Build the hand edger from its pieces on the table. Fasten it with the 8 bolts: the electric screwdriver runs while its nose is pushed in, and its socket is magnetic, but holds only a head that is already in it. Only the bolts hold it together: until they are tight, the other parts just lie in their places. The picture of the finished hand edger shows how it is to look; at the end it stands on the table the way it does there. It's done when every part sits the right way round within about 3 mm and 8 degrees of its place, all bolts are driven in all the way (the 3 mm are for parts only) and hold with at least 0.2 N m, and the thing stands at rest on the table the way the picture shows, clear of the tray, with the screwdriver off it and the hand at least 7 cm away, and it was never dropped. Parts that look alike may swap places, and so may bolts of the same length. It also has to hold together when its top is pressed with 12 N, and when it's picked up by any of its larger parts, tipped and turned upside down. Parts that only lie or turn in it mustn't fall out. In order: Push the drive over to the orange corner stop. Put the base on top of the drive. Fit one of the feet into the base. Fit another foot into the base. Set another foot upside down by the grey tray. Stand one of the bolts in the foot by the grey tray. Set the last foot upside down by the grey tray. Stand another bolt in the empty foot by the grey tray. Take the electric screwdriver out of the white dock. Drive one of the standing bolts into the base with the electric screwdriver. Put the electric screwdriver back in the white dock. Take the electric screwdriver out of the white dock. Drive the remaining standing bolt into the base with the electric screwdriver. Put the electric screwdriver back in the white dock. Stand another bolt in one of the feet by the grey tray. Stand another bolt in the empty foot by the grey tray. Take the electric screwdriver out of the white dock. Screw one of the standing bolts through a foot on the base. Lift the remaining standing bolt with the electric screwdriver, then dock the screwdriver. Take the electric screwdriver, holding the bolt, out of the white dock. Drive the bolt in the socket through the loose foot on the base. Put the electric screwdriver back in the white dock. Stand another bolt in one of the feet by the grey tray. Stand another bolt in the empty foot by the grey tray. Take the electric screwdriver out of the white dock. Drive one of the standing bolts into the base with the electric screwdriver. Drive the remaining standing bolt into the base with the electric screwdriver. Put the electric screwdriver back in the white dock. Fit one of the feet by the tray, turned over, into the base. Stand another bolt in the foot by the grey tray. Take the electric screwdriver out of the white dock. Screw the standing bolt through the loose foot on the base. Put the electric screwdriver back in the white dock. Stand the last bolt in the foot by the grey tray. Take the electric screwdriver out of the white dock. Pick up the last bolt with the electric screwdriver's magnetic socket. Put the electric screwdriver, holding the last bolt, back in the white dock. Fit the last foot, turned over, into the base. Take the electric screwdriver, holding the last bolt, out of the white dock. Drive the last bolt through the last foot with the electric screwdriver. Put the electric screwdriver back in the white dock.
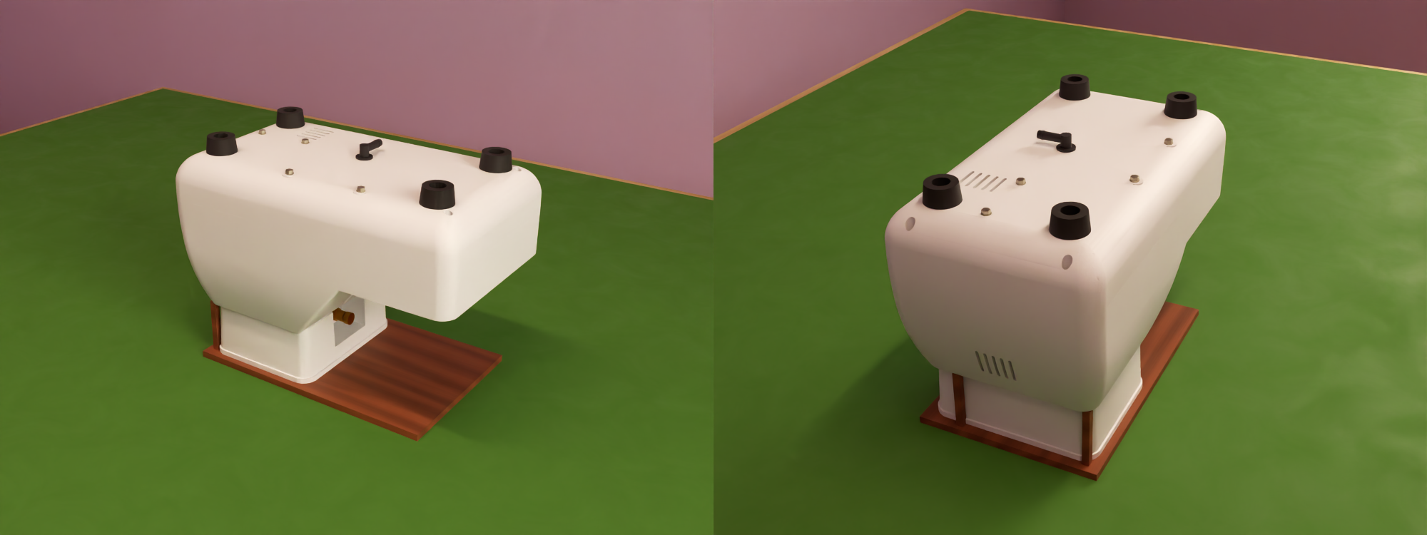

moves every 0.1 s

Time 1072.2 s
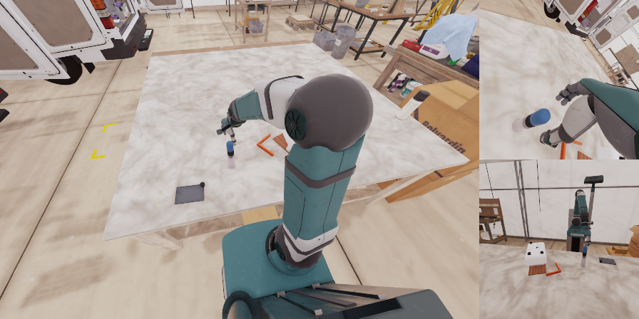C553 R489637384509600496455508589070t515503624i524591626m506586624e528534292

Rt500486499i494513499m500458461
Rt500488498i493510498m501470456
Rt500493499i496505498
Rm501497487
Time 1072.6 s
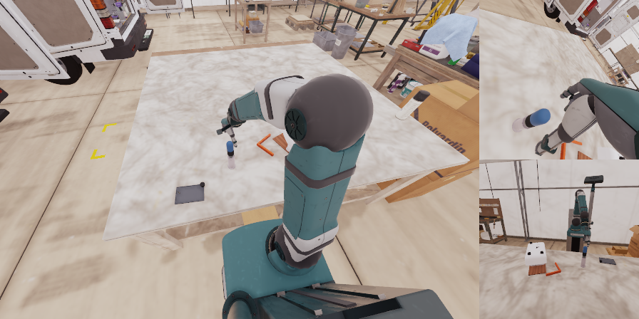C553 R489637384509600496455508589070t515490623i516604624m506545582e528534292

Rm500499495
hold
hold
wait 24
R497502499t500508501i499485502
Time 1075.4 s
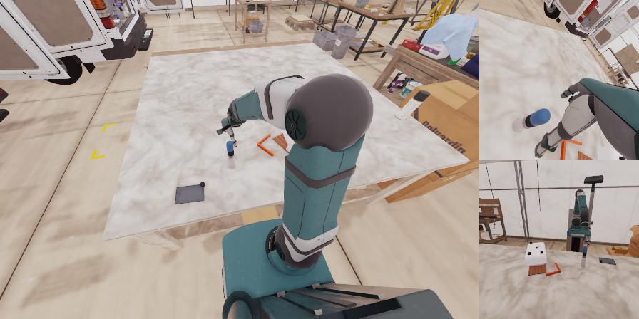C553 R489637384509600496455508589072t515488623i516605624m506543574e528534292

R490507495500498501500t500511502i499482497
R481513491500497501500t500513501i500484495
R472520488500496502500t500511497i501486483
R465526486500495502500t500510492i501489486
